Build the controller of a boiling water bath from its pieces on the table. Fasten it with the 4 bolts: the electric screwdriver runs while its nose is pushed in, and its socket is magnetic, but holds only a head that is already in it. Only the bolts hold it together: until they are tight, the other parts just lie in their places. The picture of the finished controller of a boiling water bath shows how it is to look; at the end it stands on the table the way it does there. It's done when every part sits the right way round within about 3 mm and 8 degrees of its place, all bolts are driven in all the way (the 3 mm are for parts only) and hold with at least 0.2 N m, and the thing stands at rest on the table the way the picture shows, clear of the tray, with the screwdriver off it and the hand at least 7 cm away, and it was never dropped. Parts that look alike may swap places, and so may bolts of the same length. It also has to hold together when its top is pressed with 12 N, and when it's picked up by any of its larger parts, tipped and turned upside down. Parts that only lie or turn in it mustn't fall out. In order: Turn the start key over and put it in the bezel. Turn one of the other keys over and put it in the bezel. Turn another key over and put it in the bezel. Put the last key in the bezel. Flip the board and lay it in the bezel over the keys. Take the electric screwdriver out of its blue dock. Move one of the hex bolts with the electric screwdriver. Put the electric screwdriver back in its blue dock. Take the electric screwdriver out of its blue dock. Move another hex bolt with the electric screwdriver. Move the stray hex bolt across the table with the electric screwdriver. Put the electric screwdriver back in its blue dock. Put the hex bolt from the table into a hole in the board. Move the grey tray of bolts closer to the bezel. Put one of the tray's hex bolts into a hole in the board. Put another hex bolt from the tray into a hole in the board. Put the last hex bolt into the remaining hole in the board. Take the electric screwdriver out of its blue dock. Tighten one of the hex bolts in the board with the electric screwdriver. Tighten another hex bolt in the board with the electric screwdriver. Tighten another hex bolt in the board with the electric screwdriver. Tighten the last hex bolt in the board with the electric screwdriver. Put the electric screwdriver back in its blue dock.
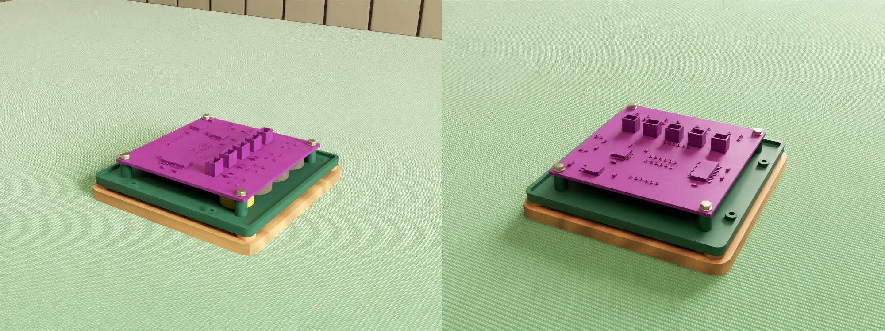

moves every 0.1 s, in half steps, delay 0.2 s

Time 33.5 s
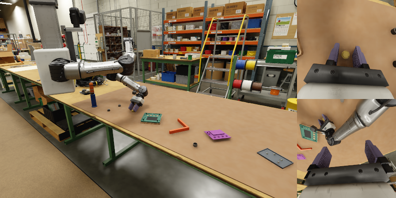C520 R462550588499600501463499593094e465537514 L466629544451564441423500564039e422569607

L500500502500500500493
hold
L500500500500500500493
hold
hold
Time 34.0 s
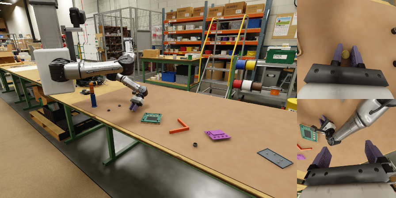C520 R462550588499600501463499593094e465537514 L466629544451564441423500564022e421569608

hold
L500500500500500500493
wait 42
R500502498500498500500 L500492500
R497506490504494498500 L502472500
R494510483507490495494e510498469 L500452502
R493516477507486493500e514490454 L497432506e505456538
R493520473509484493491e516488448 L495430511499496504500
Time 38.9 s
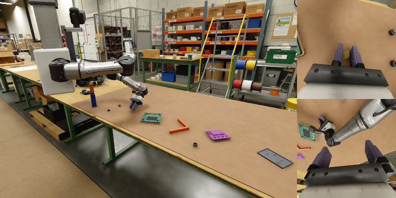C520 R461551586501600503459497591094e466538510 L466623545451565441423500564022e422565610

R492522471509482493500e513492446 L491452511494488515500e495488541
R490516471511482493495e511484444 L491468509491480523500
R492522471509482493500e509488444 L491482507490476530500
R490516471509482493496e507486447 L493478509490474530500
R492520471511482493500 L495482511489474528500
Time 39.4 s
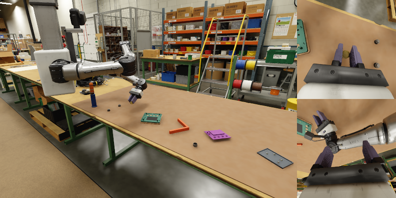C520 R459557578507599513444493583082e470534496 L464610547451554431416491553022e420562621

R492522471511482493497 L493482511489474528500
R490520471509482493500 L491480511489474528500
R490518471509482493496 L492482513489474528500
R491518473509482491500 L494482515489476528500
R491520473509482491497 L494482515489476528500e474510535
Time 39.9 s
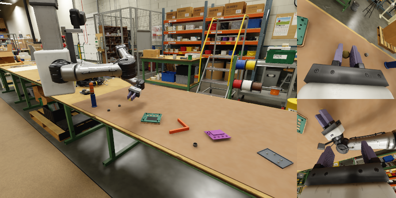C520 R456563570512596526429490570071e471538483 L462605550460532414410471531022e415566631

R490520471511482493500 L494484515489474528500
R490520471511482493497 L494484515489474526500
R490520471509482493500 L494484515489474526500
R490518471509482493496 L494480517489474528500
R491518473511482493500 L494482517489476528500
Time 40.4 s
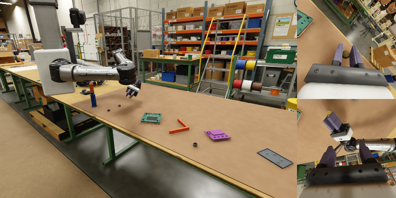C520 R454568562514592537417490555061e471543470 L460600554476515404414450514022e407569641

R491520473509482493497 L494484515489476528500
R490520471509484491500 L494482515489474528500
R490520471509484491496 L494482519489474528500e464504535
R488520471511482493500 L494484519489476526500
R490520471511482493497 L496484519489476526500
